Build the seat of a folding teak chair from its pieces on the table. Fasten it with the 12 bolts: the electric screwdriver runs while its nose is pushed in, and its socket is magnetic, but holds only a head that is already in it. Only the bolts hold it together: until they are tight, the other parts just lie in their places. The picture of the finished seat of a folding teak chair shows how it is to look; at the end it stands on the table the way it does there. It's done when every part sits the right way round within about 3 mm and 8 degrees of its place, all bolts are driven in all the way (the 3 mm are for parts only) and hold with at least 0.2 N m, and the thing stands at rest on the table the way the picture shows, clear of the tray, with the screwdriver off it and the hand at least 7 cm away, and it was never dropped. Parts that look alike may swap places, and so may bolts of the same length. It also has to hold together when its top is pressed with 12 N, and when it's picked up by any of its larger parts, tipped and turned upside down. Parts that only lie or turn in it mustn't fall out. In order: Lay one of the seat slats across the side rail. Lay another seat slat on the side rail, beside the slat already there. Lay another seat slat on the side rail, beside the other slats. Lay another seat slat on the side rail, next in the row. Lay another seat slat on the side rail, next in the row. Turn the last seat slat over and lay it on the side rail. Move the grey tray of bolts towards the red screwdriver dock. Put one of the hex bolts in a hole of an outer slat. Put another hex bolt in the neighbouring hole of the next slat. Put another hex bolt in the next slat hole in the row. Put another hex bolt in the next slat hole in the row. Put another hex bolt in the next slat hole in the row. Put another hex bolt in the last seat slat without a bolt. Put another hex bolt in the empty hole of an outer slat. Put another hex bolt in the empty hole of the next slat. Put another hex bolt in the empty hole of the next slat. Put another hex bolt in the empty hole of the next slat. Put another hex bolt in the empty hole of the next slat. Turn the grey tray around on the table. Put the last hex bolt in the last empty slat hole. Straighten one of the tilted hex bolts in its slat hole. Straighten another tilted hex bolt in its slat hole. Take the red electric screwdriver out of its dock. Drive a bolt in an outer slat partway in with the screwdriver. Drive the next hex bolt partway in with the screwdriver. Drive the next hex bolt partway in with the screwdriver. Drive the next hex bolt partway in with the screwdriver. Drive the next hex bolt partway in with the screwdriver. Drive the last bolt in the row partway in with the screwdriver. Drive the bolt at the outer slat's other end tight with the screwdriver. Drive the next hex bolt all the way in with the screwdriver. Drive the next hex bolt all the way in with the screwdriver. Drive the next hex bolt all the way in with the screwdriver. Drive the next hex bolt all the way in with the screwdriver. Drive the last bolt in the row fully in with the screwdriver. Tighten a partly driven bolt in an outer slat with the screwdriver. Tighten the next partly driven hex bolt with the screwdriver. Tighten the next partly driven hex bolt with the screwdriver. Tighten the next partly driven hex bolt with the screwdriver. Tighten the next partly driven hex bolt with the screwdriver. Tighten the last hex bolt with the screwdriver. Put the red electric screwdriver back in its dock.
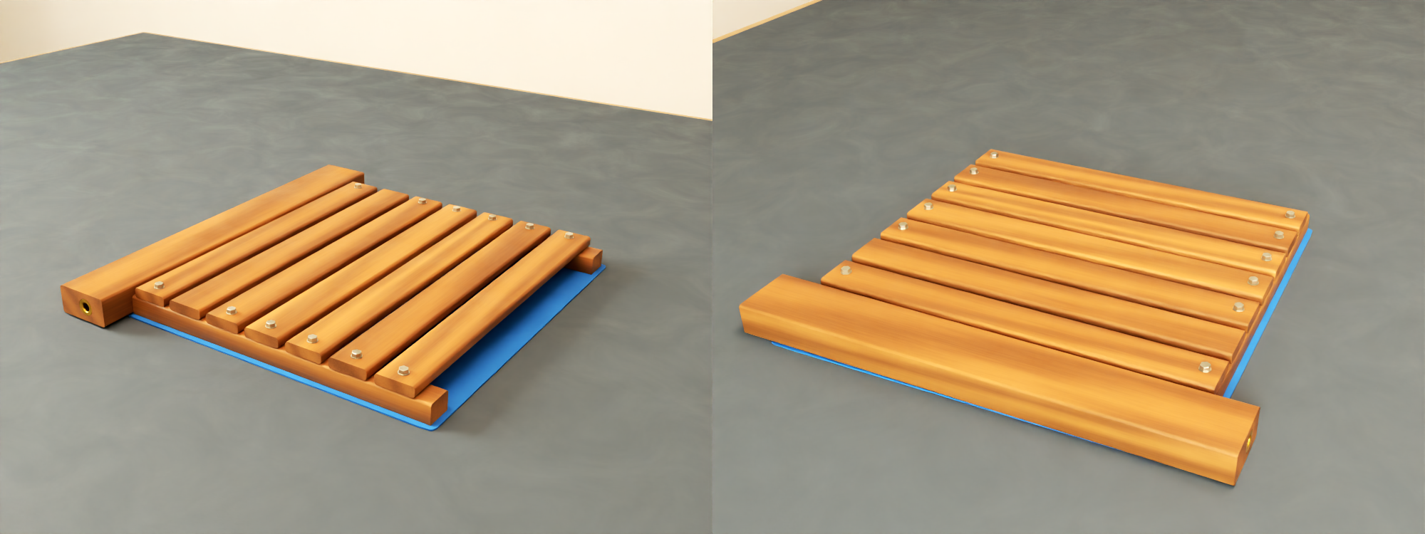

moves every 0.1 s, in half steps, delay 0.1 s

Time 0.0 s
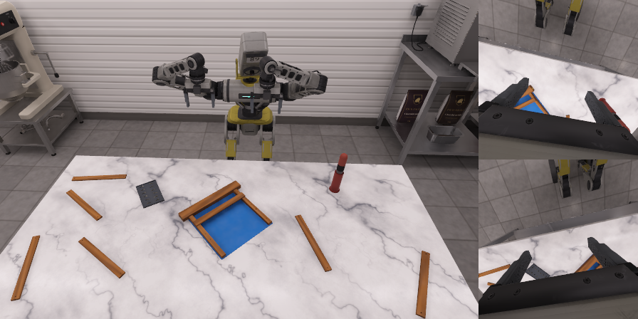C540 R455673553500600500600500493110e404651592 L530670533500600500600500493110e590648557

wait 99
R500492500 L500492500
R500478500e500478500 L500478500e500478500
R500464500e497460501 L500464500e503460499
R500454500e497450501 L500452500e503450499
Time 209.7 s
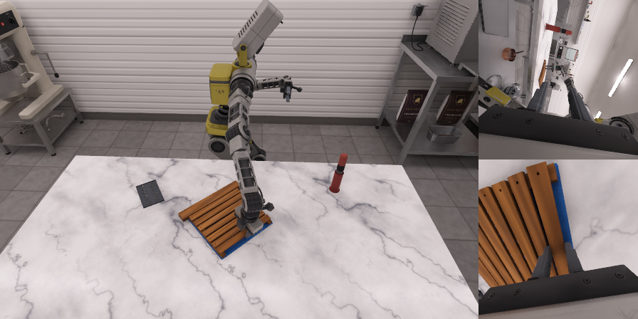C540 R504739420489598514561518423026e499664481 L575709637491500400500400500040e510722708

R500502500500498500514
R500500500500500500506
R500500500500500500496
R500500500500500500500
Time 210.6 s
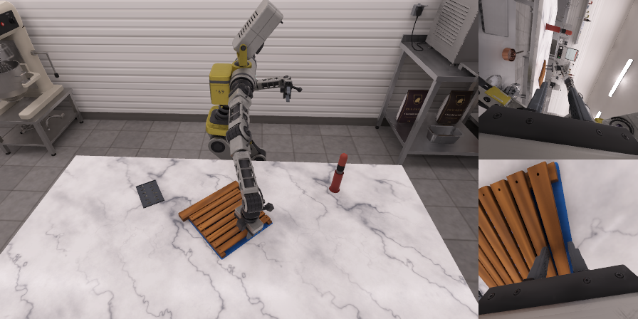C540 R504740420489598514561518423036e500665481 L575709637491500400500400500040e510722708

hold
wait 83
R500492500
R500476500
R502470510499494497519
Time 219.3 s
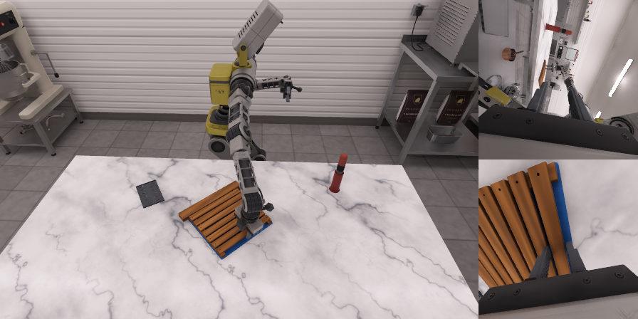C540 R504739420489598514561518423032e499664481 L575709637491500400500400500040e510722708

R508476527499480497500
R514480538499470497540e430454512
R523488553498458495526 Le499502497
R531500567497446492521e437458521
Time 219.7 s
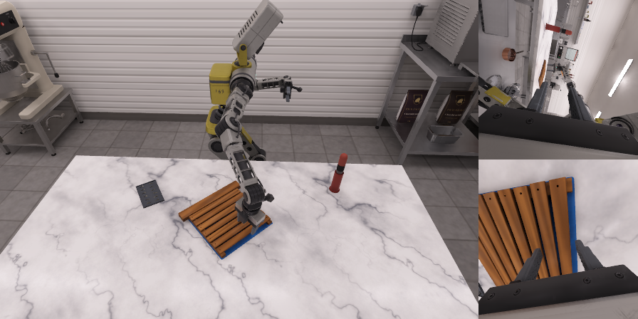C540 R506733425488599512571516432077e487655482 L575709638491500400500400500040e510721708

R534504575496440494500
R537504578499440493512
R539508579499440491500
R536508580499442491500
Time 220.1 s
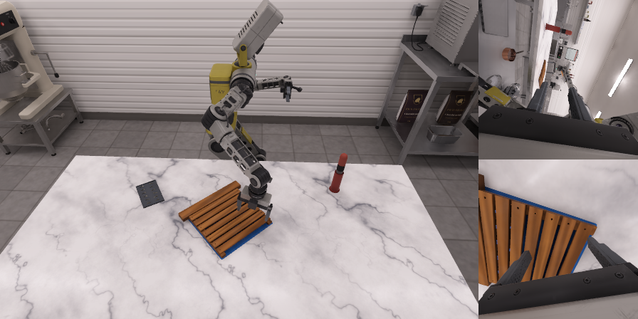C540 R513733440491599504594510468110e476647487 L575709638491500400500400500040e510723708

R534506579501442492500e475490513
R532506578501440492500
R532506574501444492500
R533504568502448494500
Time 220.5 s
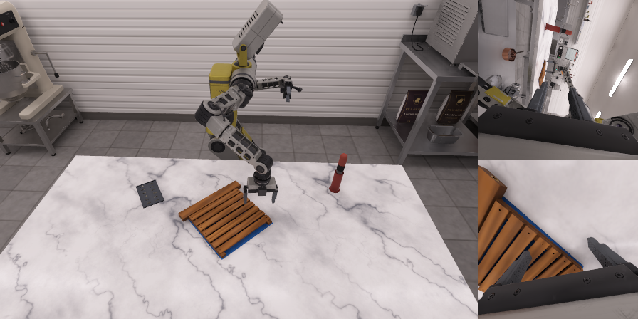C540 R521735458496600500599504513110e470644490 L575709637491500400500400500040e510722708

R526504552502460496500
R518504536502474496500
R509502519502486496500
hold
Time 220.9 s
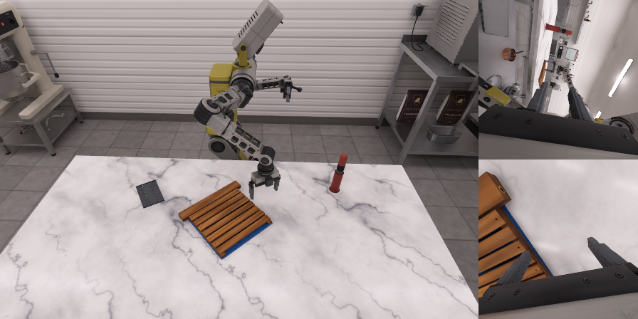C540 R527736470500600500590500543110e469643491 L575709637491500400500400500040e510722708

hold
R500500500
hold
B496500500
B486500501
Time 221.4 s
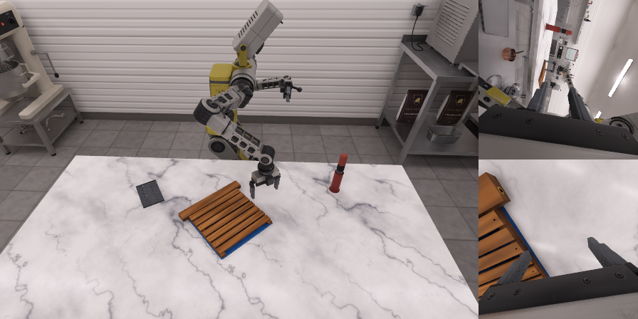C540 R527736470501600500589499545110e469643491 L575709637491500400500400500040e510722708

R502500501 L497500501 B474500503
R502500501 B462500504
R504500502500498500500 L498500504500498500500 B452500504
B444500504
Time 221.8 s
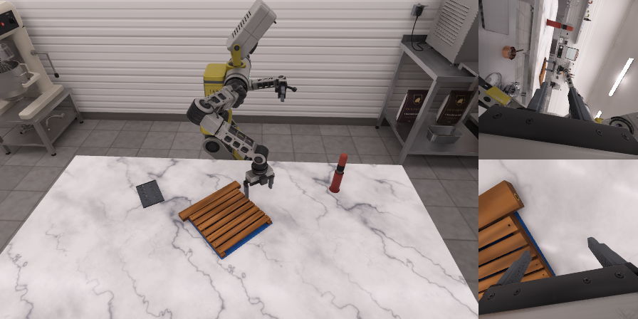C540 R519736472501600500589499545110e460643491 L564709639492500400500400500040e499722709

R502498501 L497498501 B440500505
L497498501 B437499506
R504500502 L499500502 B437499506
B440500505
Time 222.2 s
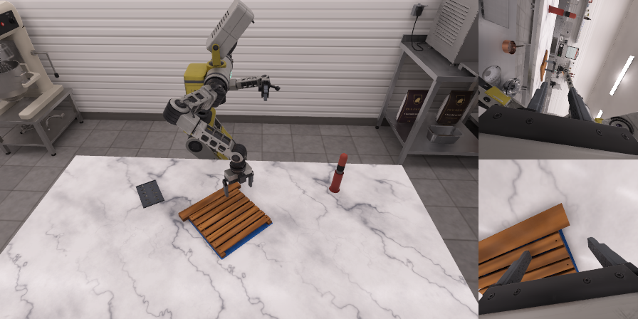C540 R495736474500600500588499547110e436643493 L537709643494500400500400500040e470722711

R500500500 B446500505
B453500505
R498502499 B462500504
R496500498 L502500496 B473500502
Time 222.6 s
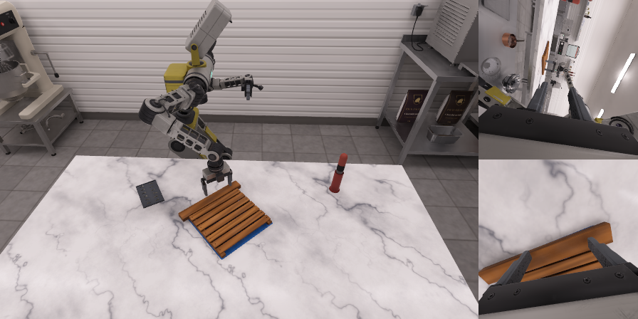C540 R473736476501600500587499549110e414643494 L512709645496500400500400500040e444722713

R496500498e493506501 B486500501
R497502497 L504502495 B494500500
R499502497499502502500 L503502497500502500500 B490500499
R498500499 B478500499
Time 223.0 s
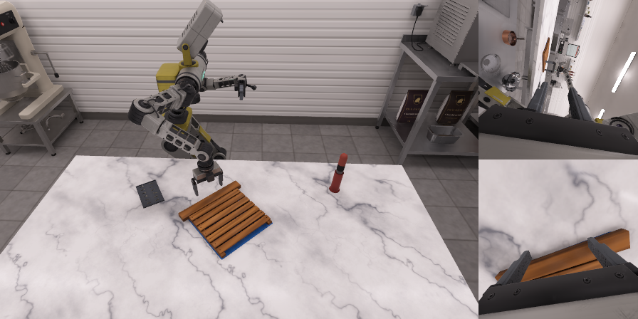C540 R464736477501600500587499549110e405644494 L504709645496500400500400500040e436722713

R494498500 L496498498 B465500498
R492498499 B454500497
L501500498 B446500497
B440500497
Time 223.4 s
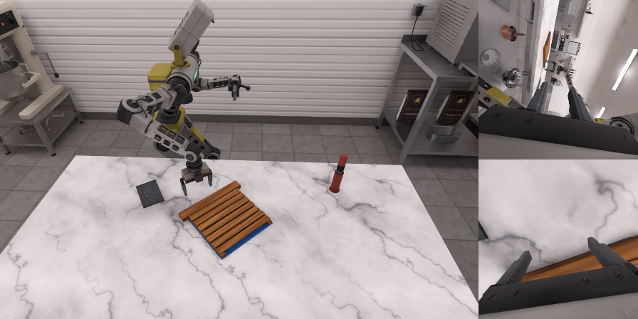C540 R449736477500600500588500548110e390643495 L491709645495500400500400500040e424722713

R498500499 B437500496
R498500499501502498500 B437500496
B440500497
R502500501500500500500 B445500497
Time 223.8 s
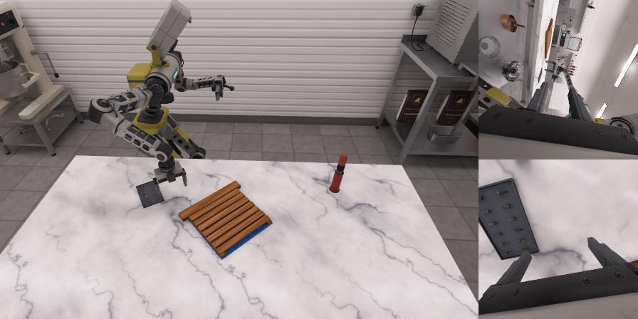C540 R420736478500600500589500546110e361643497 L464709646494500400500400500040e397723714

B453500497
B462500498
R504500502 L502500501 B473500499
L501500503 B485500499
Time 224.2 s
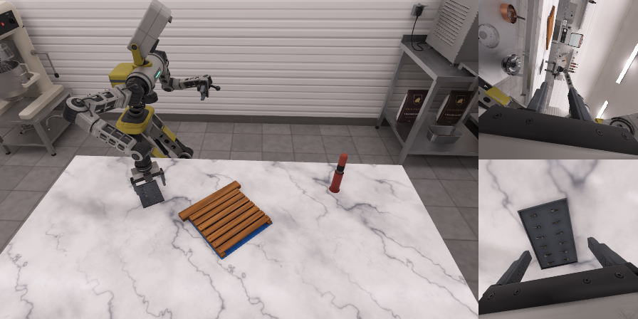C540 R397736479501600500589499546110e338643499 L442709646493500400500400500040e377723715

R504502502
R504502502
R504500500
R503498499500498500500
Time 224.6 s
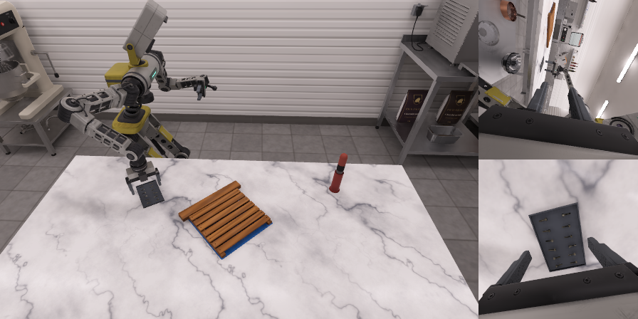C540 R394736479500600500589499545110e335643499 L439709647493500400500400500040e373722716

R500500500
hold
hold
hold
hold
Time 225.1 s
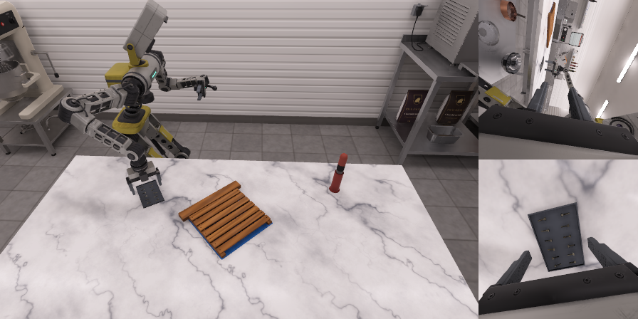C540 R394736479500600500589499546110e335643499 L439709647493500400500400500040e373722716

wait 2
R502508501
R504522502
R504528502
R504526500
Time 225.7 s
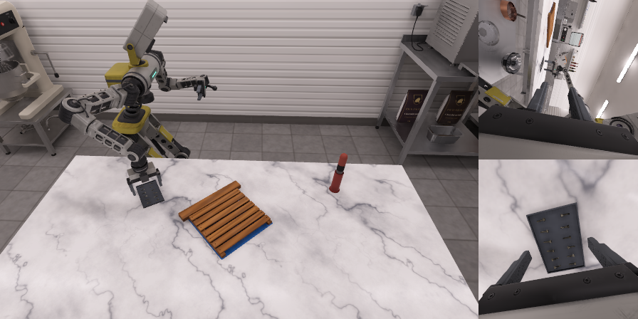C540 R394738479501600500589499546110e336644498 L439709647493500400500400500040e373722716

R503522499
R500520500
R497514501
hold
